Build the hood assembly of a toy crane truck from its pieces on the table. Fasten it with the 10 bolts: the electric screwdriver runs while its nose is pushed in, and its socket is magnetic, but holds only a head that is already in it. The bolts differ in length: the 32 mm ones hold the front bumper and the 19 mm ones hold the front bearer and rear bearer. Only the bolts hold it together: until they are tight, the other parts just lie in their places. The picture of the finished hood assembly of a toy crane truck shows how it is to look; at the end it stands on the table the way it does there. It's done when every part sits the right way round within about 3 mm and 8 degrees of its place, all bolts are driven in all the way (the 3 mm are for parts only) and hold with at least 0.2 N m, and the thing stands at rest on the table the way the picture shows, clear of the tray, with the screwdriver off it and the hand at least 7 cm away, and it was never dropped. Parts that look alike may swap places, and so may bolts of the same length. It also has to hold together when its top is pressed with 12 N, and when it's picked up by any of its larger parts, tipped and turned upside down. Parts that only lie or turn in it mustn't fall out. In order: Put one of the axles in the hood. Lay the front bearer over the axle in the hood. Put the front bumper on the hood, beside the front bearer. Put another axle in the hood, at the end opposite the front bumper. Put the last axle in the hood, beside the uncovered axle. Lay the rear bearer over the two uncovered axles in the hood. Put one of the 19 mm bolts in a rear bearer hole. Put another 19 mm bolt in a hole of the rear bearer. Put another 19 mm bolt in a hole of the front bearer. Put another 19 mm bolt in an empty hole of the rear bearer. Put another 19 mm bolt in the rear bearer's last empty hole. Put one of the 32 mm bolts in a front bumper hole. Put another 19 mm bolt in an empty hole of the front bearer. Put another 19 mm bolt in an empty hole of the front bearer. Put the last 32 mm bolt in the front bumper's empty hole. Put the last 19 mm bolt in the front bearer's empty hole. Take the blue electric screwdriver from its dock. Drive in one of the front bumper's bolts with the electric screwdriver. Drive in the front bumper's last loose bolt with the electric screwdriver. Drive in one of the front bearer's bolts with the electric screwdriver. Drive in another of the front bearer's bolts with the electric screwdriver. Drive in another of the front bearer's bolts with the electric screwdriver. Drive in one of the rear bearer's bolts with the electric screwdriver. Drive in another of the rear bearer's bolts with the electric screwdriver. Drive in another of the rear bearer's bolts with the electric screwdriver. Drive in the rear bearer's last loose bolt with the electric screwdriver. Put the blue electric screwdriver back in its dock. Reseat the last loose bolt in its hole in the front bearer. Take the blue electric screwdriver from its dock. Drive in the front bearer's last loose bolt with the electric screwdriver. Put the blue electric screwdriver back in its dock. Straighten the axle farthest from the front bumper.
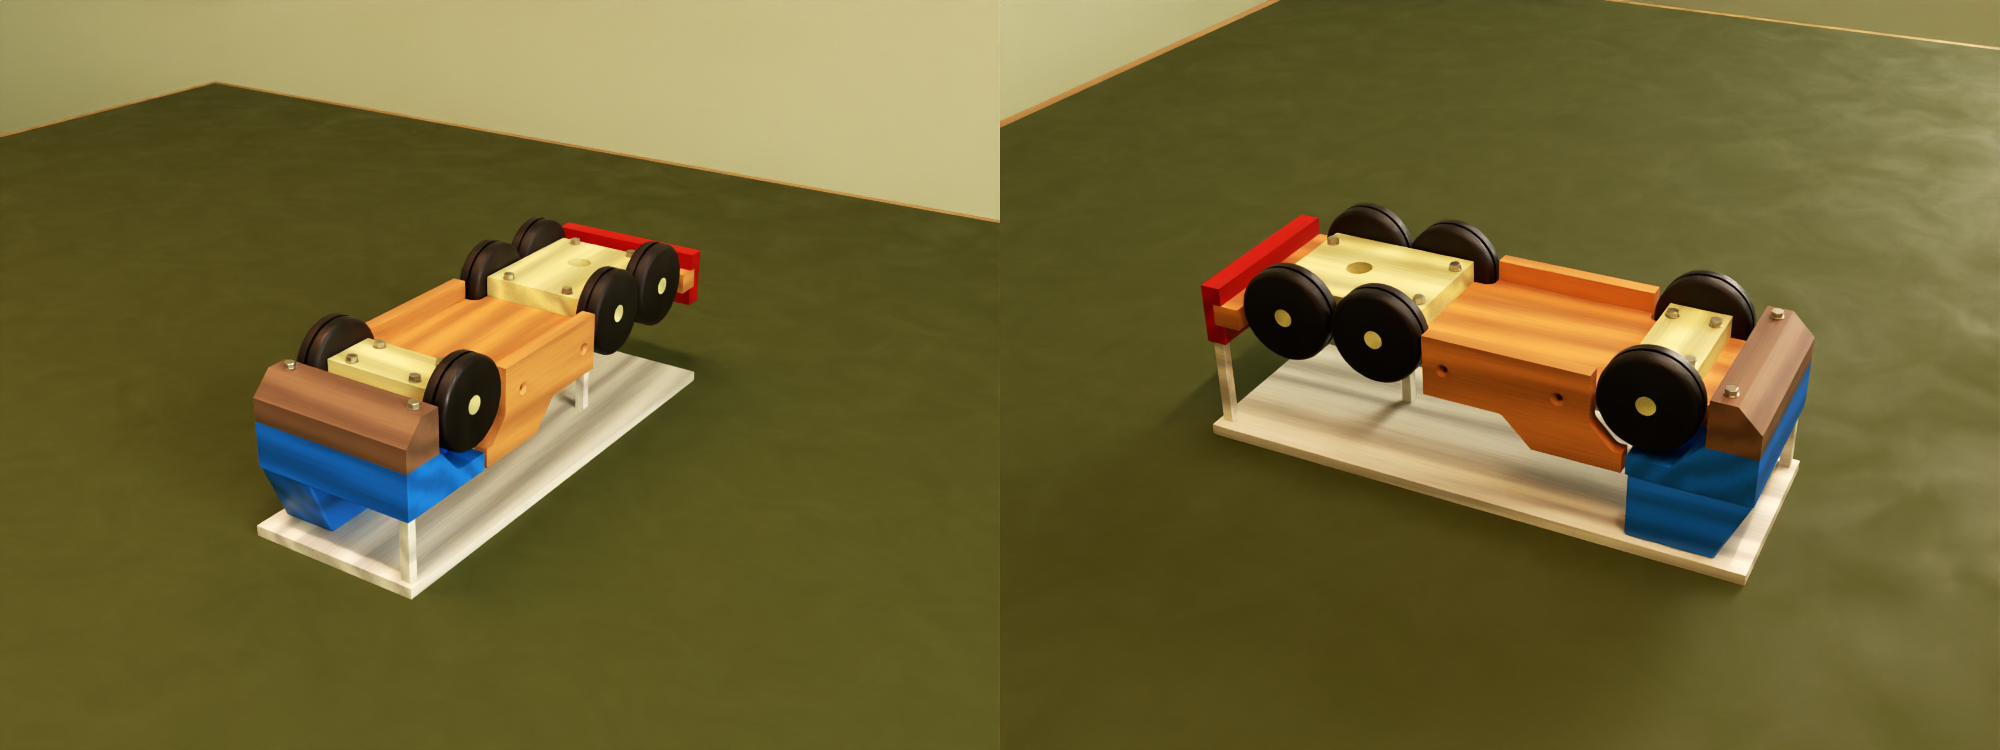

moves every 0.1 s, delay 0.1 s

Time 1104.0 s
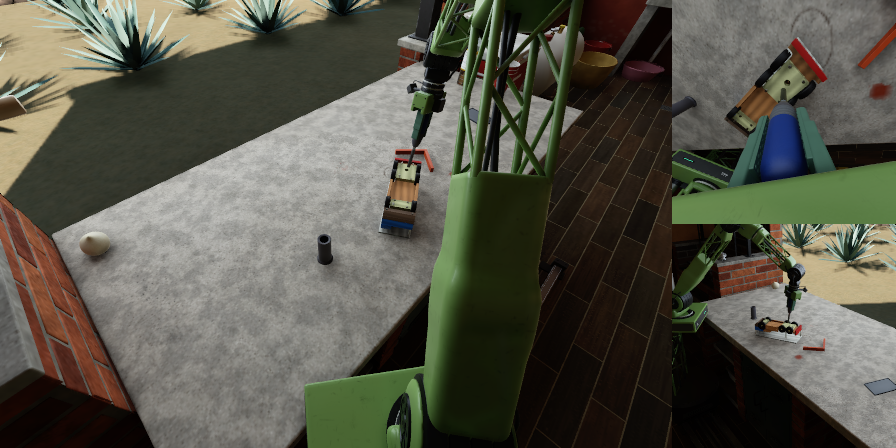C547 R555630468496599489569511572032e550499381 E492548

R488496513508500493500
R494497507
R497498503502500499500
hold
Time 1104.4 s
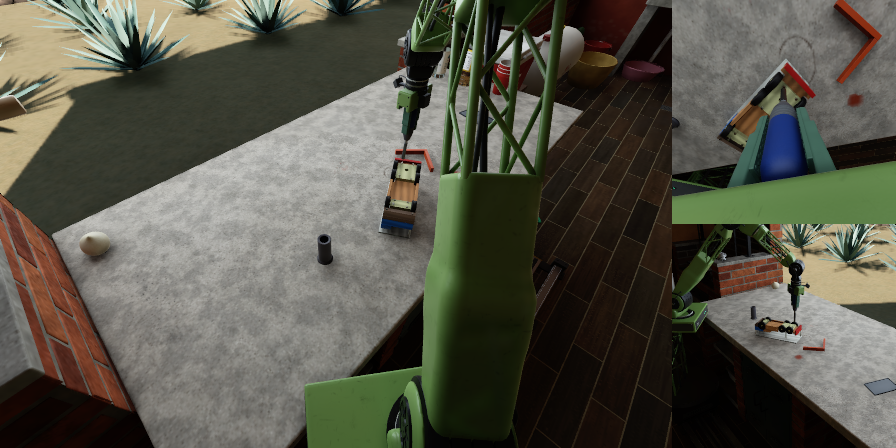C547 R552629472502600497569501572032e546498380 E492548

hold
hold
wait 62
R501500500
R501501500
